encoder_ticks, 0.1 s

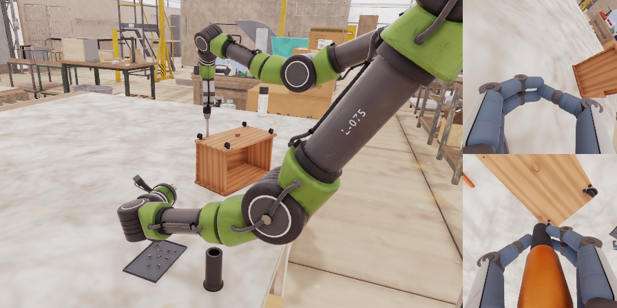R joints 3 55 53 -27 -80 -138, 789 -304 307, -2 -1 -100, -68 73 1, 19, tips 0 -18 143, 12 18 144, -12 19 144. L joints 3 22 51 91 -75 30, 696 63 93, 65 -57 -51, -30 -80 52, 0, tips 0 5 129, 12 -3 131, -12 -5 131. Torso joints 657. Base. Camera 85 676 565, 48 -80 -35, -85 -53 4
2079,2679,2655,1736,1133,476,19,0,-18,143,12,18,144,-12,19,144,2081,2301,2625,3083,1196,2384,0,0,5,129,12,-3,131,-12,-5,131,657,0,0,2048

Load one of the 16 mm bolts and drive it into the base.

2080,2672,2639,1738,1147,484,4,0,-1,136,12,6,141,-12,6,140,2081,2305,2619,3083,1196,2383,0,0,4,129,12,-3,130,-12,-4,130,656,0,0,2048
